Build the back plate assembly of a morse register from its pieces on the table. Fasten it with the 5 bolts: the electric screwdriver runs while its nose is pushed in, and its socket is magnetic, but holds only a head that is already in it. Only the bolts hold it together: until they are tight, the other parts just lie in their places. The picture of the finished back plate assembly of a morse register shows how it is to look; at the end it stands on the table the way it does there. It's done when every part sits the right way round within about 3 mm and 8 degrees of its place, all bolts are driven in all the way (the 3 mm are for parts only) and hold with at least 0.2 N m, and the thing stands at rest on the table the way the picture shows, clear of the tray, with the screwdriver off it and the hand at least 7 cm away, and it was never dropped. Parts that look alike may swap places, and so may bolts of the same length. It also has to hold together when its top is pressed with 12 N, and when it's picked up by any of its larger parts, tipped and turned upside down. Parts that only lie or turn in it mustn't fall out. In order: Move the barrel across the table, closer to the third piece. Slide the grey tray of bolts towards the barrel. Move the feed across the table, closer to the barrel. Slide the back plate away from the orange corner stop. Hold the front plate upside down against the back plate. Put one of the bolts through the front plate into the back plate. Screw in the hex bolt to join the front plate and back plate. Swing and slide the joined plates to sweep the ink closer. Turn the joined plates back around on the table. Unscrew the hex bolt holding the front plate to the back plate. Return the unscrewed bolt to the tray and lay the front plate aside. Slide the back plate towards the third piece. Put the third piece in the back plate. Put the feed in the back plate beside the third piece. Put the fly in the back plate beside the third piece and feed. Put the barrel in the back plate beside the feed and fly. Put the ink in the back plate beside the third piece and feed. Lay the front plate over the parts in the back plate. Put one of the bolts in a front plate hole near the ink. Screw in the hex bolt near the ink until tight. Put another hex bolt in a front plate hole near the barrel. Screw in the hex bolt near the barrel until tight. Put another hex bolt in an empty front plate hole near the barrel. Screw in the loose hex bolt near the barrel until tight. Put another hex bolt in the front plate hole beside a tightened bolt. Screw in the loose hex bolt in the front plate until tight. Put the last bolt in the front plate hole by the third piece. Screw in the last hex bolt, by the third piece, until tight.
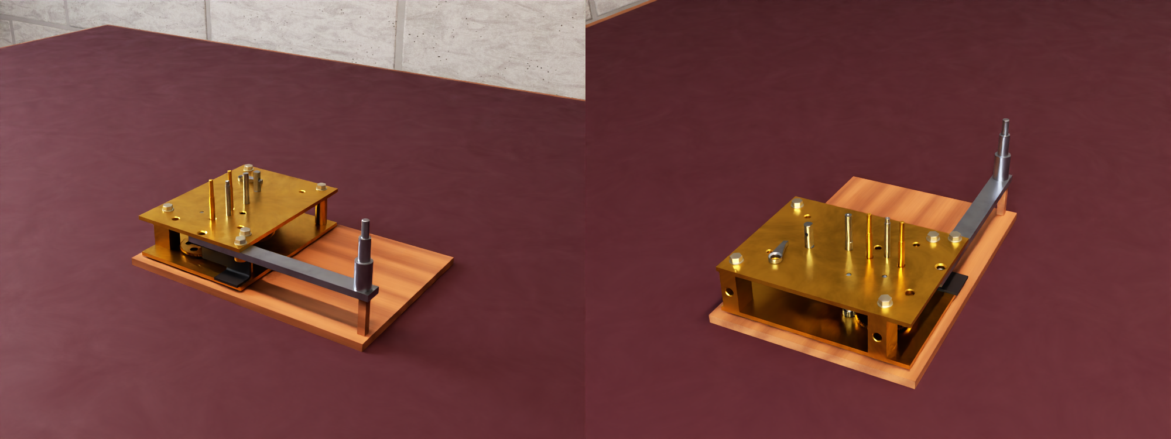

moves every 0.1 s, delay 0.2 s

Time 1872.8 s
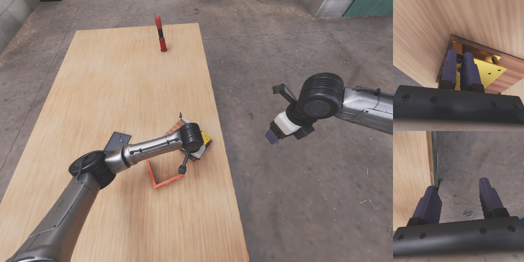C562 R563607304500600500590500543060e630553258 L494661306500600500413500550010e417620278 E502562

hold
L501500500500507500500
L501500500500527500500
L501501500500546500500
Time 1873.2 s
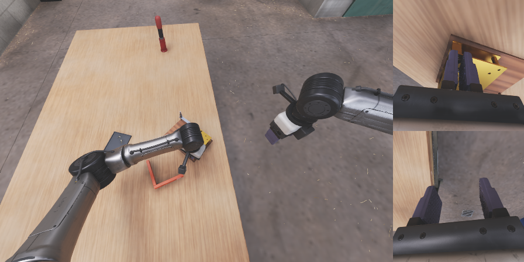C562 R563607304500600500590500543060e630553258 L494661306500600500414500550007e417620278 E502562

L501501500500554500500
L500501500500555500500
L500501500500555500500
L500501500500555500500
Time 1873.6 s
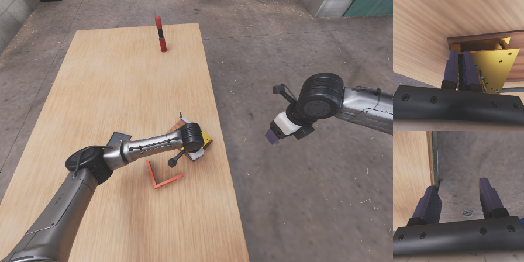C562 R563607304500600500590500543060e630553258 L494661306500600500454500589007e416615281 E502562

L500501500500555500500e499482509
L500501500500555500500
L500501500500555500500
L500500500500555500500
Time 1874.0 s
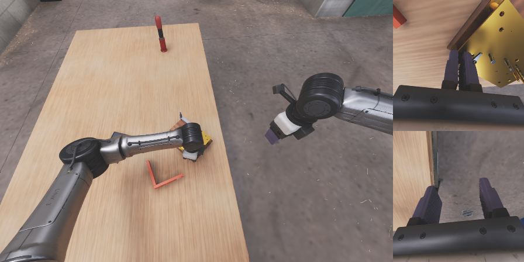C562 R563607304500600500590500543060e630553258 L493661306500600500534500594006e415608285 E502562

L499500500500555500500
L499501500500555500500
L499501500500555500500
L499501499500555500500
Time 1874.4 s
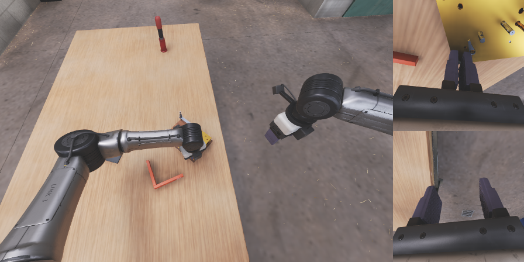C562 R563607304500600500590500543060e630554258 L493662306500600500592500540006e415602288 E502562

L499500500500555500500
L499500500500555500500
L499500500500555500500e503485506
L499500500500548500506
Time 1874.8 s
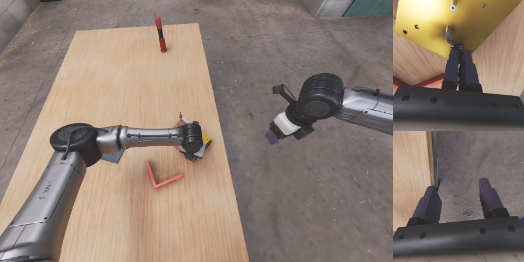C562 R563607304500600500590500543060e630554258 L493662307500600500592500460006e416597291 E502562

L499500500500528501500
hold
hold
hold
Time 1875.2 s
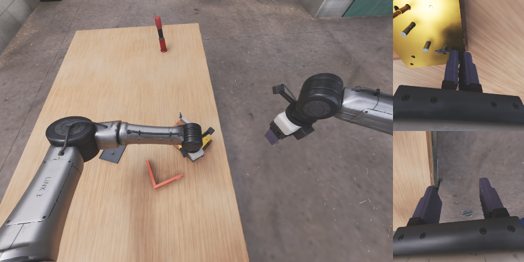C562 R563607304500600500590500543060e630554258 L494661307500600500549500413006e416592292 E502562

hold
hold
hold
hold
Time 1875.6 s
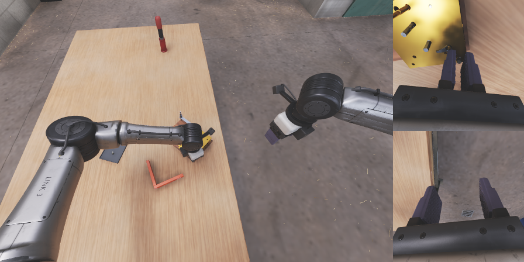C562 R563607304500600500590500543060e630553258 L493661307500600500549500413012e417592293 E502562

hold
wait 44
L500499500500500500503
L499499499500485499500
L498500499500462499500
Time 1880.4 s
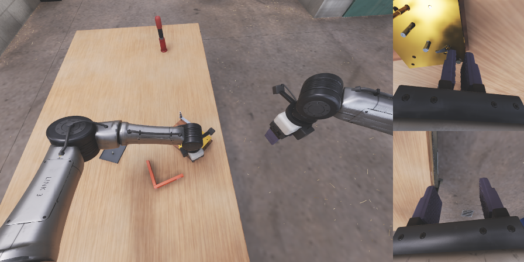C562 R563607304500600500590500543060e630553258 L493661307500600500549500413012e417592293 E502562

L498501499500448500500
L500500499500443500500
L501500500500442500500
L500500500500442500500e499511496
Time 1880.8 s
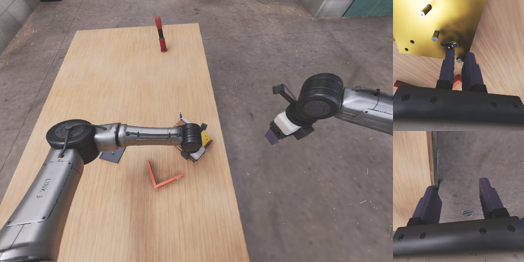C562 R563607304500600500590500543060e630553258 L493661306500600500583500444015e415595291 E502562

L499500500500443500500
L499500500500443500500
L500500500500442500500
L501501500500442500500
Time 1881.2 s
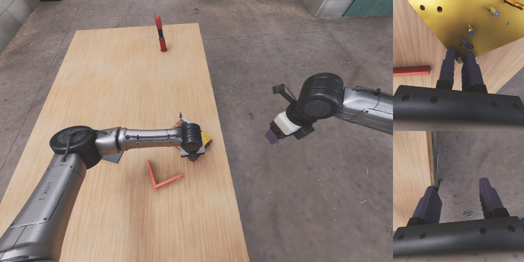C562 R563607304500600500590500543060e630553258 L493661306500600501597499525015e414600289 E502562

L501501500500442500500
L500500500500442500500
L500500500500443500500
L500501500500443500500e502514492
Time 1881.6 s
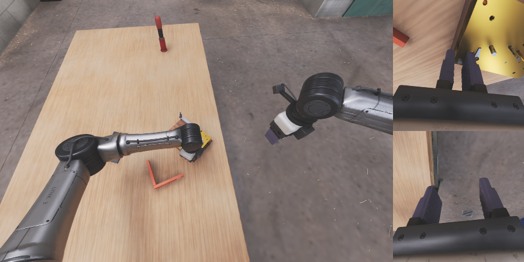C562 R563607304500600500590500543060e630553258 L493661305500600501544499590015e414607286 E502562

L500501500500442500500
L500500500500442500500
L500500500500443500500
L500500499500443500500
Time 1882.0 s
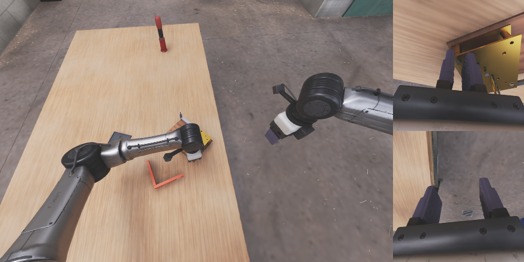C562 R563607304500600500590500543060e630553258 L493661305500600501461499592015e415614282 E502562

L500500499500442500500
L500500500500442500500e506517488
L500500500500443500500
L500501500500443500500
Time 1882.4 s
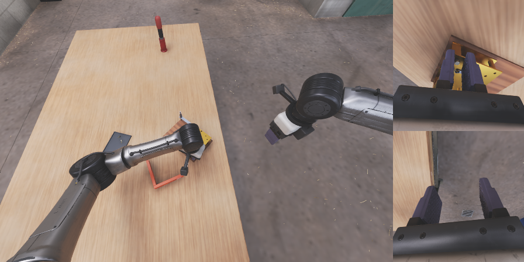C562 R563607304500600500590500543060e630553258 L494661305499600500405499531015e417622277 E502562

L501501499500442500500
L501501500500442500496
L500500500500457500500e508513490
L499500500500480500495
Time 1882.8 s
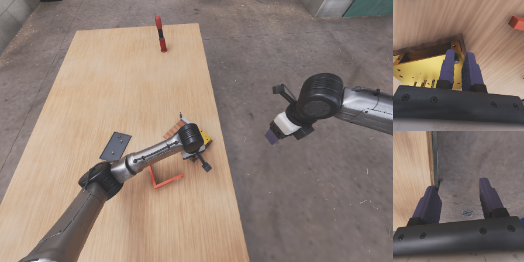C562 R563607304500600500590500543060e630553258 L494661306500600500414500449015e421630271 E502562

hold
hold
L500501499500501500497
hold
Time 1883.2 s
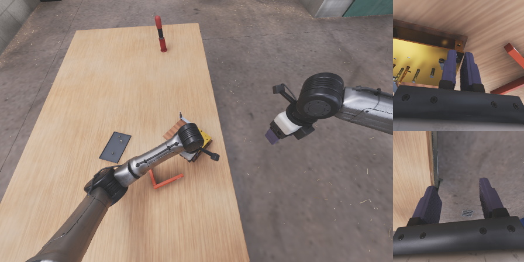C562 R563607304500600500590500543060e630553258 L494661306500600500440500420010e423633268 E502562

L499501499500500501497
hold
hold
L499501499500501500500
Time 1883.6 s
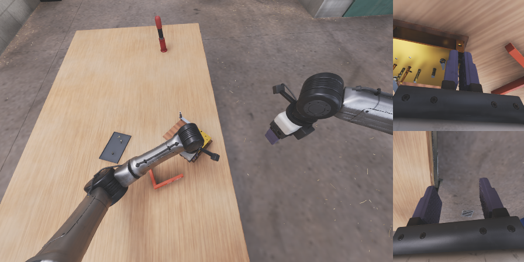C562 R563607304500600500590500543060e630553258 L494661306500600500440500420006e423633268 E502562

L500501499500515500500e491487510
L500501499500538500500
L500502499499553500500e487477518
L499502499499558500500
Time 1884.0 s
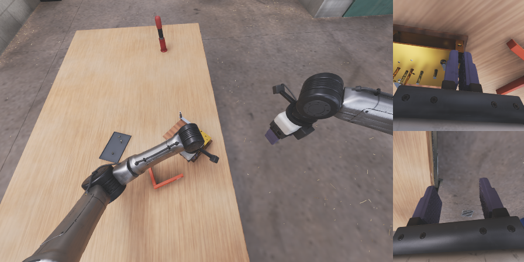C562 R563607304500600500590500543060e630554258 L494661306500600500428500430006e422632269 E502562

L499502498500559501500
L499502498500559501500
L498502498500558500500
L498501498499558500500
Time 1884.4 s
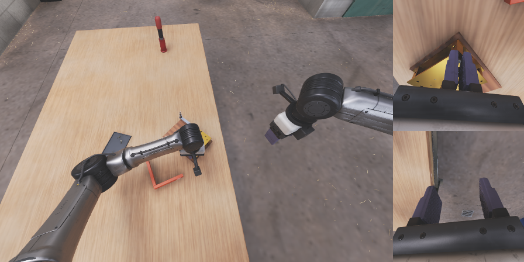C562 R563607304500600500590500543060e630554258 L494661306500600501400500507006e417623276 E502562

L498501498499559501500e496479513
L498501498500559501500
L497501498500558501500
L497501499500558501500e498488506
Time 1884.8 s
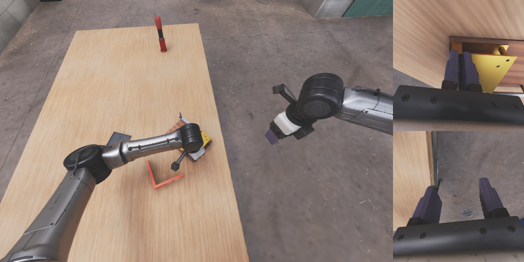C562 R563607304500600500590500543060e630554258 L494661306500600500440500580006e415615281 E502562

L497501499500558501500
L497501499500559501500
L497501499500559501500
L497501500500558501500
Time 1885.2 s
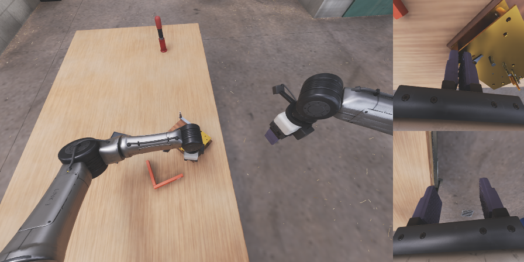C562 R563607304500600500590500543060e630554258 L494662305501600501521499598006e414609285 E502562

L497501500500558501500
L497501500500558501500
L497501500500558501500
L497501500501559501500
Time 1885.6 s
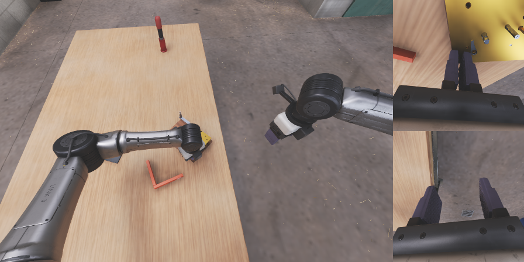C562 R563607304500600500590500543060e630554258 L493662306501600500588499548006e414603288 E502562

L498501500501559501500
L498501500501558501500
L499501500500558500500e504480508
L499501500500558500506
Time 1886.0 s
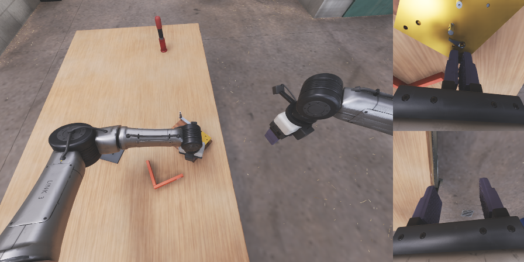C562 R563607304500600500590500543060e630554258 L493662306501600500594500465006e415597290 E502562

L499500500500543501500e504485506
L499500500500520501500
L500499500500505500500
L500499500
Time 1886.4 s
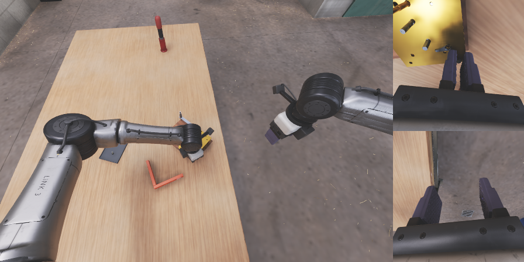C562 R563607304500600500590500543060e630553258 L493661306500600500549500413012e416589293 E502562

hold
L500500500500500500500
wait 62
L500500500500499500503
L500500500500484500500
L499500499500463500500
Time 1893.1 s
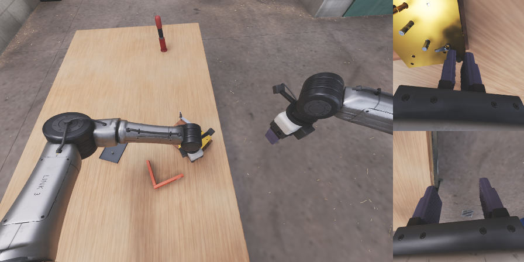C562 R563606304500600500590500543060e630553258 L493661306500600500548500412012e417589293 E502562

L498500498500450500500
L499500498500446500500
L500501500500446500500
L500500501500446500500e498510496
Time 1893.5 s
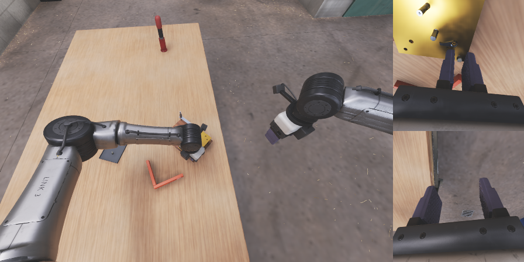C562 R563606304500600500590500543060e630553258 L492661306500600500582500442015e415592292 E502562

L500500500500446500500
L500500500500446500500
L500501500500446500500
L500500500500446501500
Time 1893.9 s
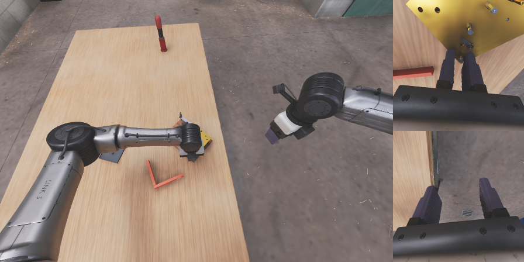C562 R563606304500600500590500543060e630553258 L492661305500600500598500519015e414597290 E502562

L500500500500446500500
L500500500500446500500e500512494
L500500500500446500500
L500500500500446500500
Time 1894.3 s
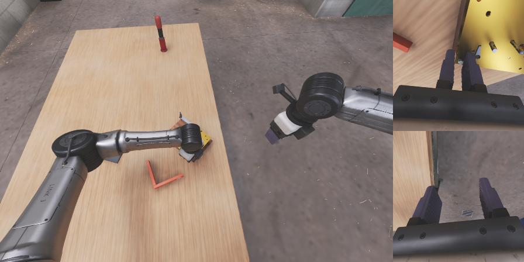C562 R563606304500600500590500543060e630553258 L493661305500600500555500584015e414603287 E502562

L500501500500446500500
L500500500500446500500
L500500500500446500500e502514493
L500500500500446500500
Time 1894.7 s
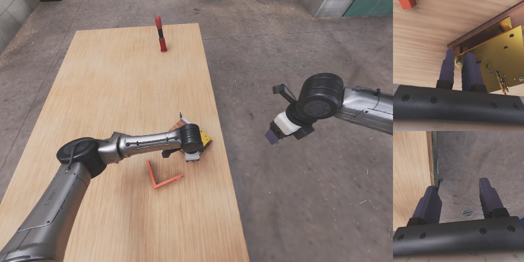C562 R563607304500600500590500543060e630553258 L493661305500600500478500598015e414609284 E502562

L500500500500446500500
L500500500500446500500
L500501500500446500500
L500501500500446500500e505515489
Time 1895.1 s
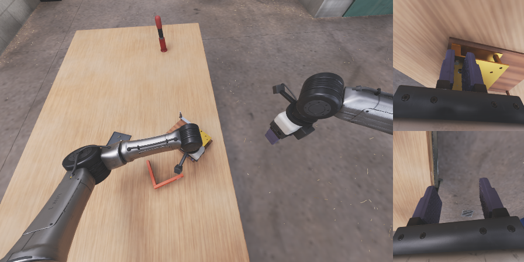C562 R563606304500600500590500543060e630553258 L493661305500600500415500552015e415616281 E502562

L500500500500446500500
L500500500500446500495
L500501500500461500500
hold
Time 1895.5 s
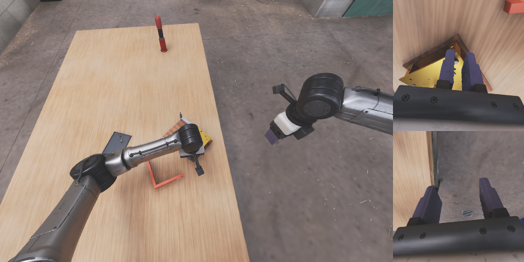C562 R563607304500600500590500543060e630553258 L493661305500600500403500475015e417623276 E502562

L499500500500497501500
L498500499500500501497
hold
L498500499500501500497
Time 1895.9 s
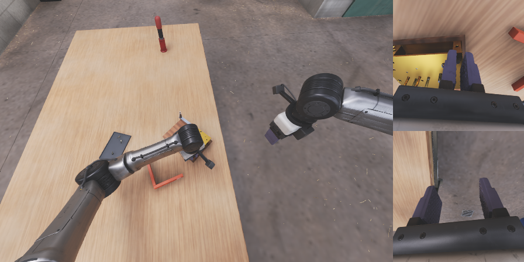C562 R563607304500600500590500543060e630554258 L494662306500600500418500443011e419627273 E502562

hold
hold
L498501499499516501500
L498501499499538501500
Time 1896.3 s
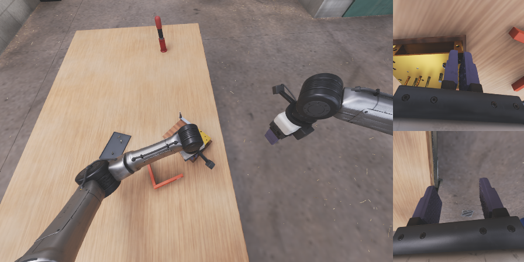C562 R563607304500600500590500543060e630554258 L494661306500600500418501443007e418627273 E502562

L498501498500552501500e492481514
L498501498500555500500
L498501499499556500500
L498501499500556501500
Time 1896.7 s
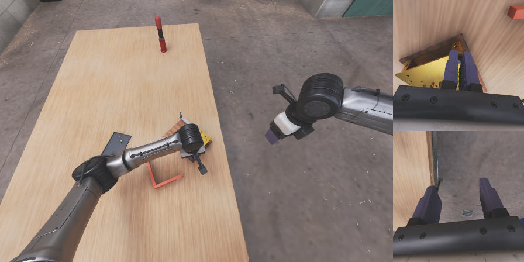C562 R563607304500600500590500543060e630554258 L494661306500600500401500485007e417622276 E502562

L498501499500556501500
L498501499500555501500
L498501499499555501500
L499501499499555500500e498481511
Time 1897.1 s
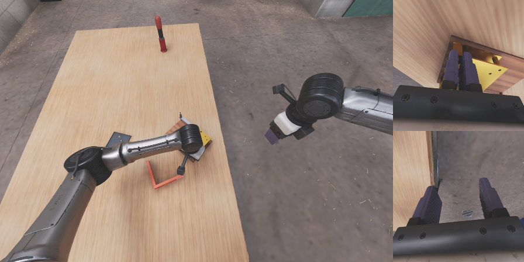C562 R563607304500600500590500543060e630553258 L493661305500600501421499561006e415615281 E502562

L499501499499555500500
L499501499500555500500
L499501499500555501500
L499501499500555501500
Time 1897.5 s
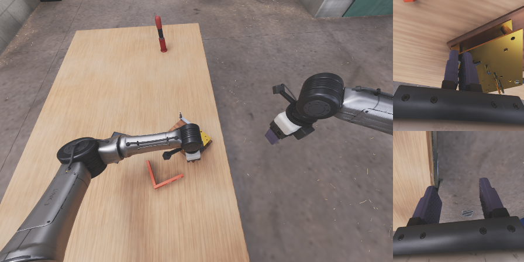C562 R563607304500600500590500543060e630553258 L493661305500600500489500599006e414608285 E502562

L499501499500554500500
L499501498500554500500
L499501498500554501500
L499501498500554501500e502484507
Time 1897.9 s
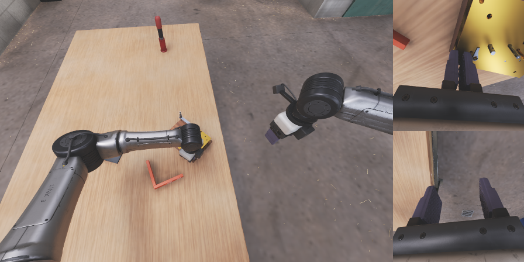C562 R563607304500600500590500543060e630553258 L493661306500600501564499576006e414602288 E502562

L499501498500555500500
L498501498500555500500
L498501498499554501500
L498501498500554501500
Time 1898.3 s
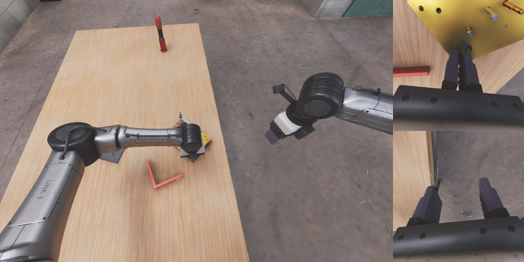C562 R563606304500600500590500543060e630553258 L493661306501600501600499506006e415596291 E502562

L497501498500554501500
L497501498500554501506
L497501498499538501500
L497500498499517501500e501493502
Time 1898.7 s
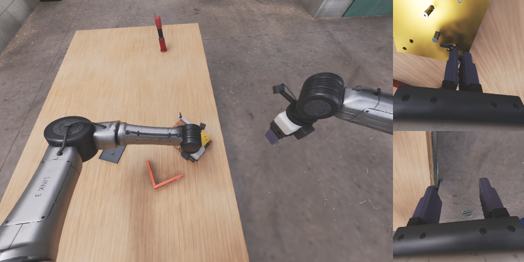C562 R563606304500600500590500543060e630553258 L493661306501600501574500433006e416591292 E502562

hold
hold
hold
hold
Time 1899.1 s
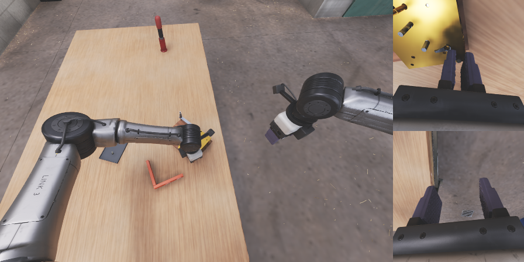C562 R563607304500600500590500543060e630553258 L492661306500600500546500411012e416588293 E502562

hold
hold
hold
hold
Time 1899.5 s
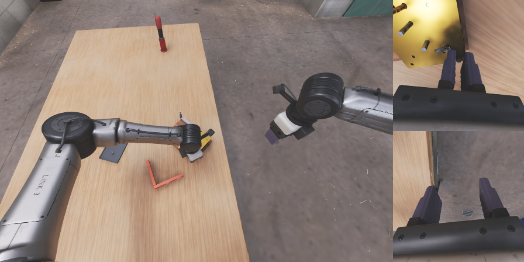C562 R563607304500600500590500543060e630553258 L492661306500600500546500411012e416588293 E502562

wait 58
L500500500500499500503
L499500500500481500500
L498499499500457500500
L498500498500445500500
L500500499500442500500
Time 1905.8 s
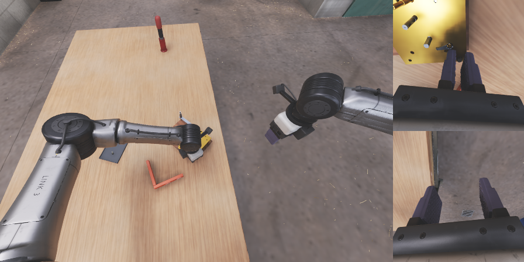C562 R563607304500600500590500543060e630553258 L492661306500600500563500422015e416589293 E502562

L501500500500441500500
L500500500500441500500e498511496
L500500500500442500500
L500500500500442500500
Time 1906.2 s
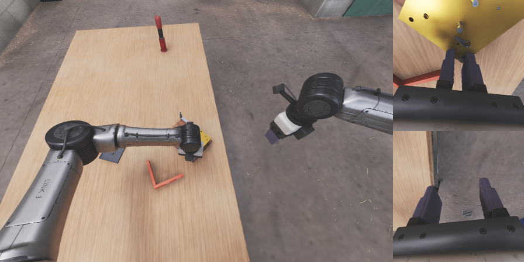C562 R563607304500600500590500543060e630553258 L492661305500600500600500497015e414595291 E502562

L499500500500441500500
L499500500500441501500
L499501499500442501500
L500501499500442500500
